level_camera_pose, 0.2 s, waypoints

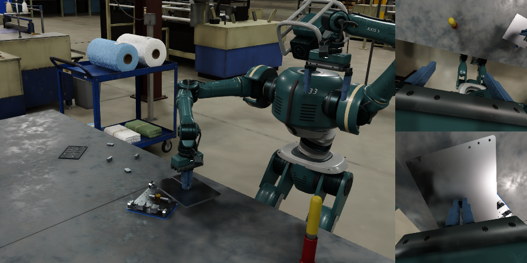R -16 706 1364, 0 100 1, -79 0 -61, 8. L 391 309 1224, 0 100 0, -73 0 69, 110. Base. Camera 816, 1 34 94, 100 -3 0
R496677591500600501421500439008 L598577556500600500427500569110 B500500500

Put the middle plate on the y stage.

R491676594500600501411500454000
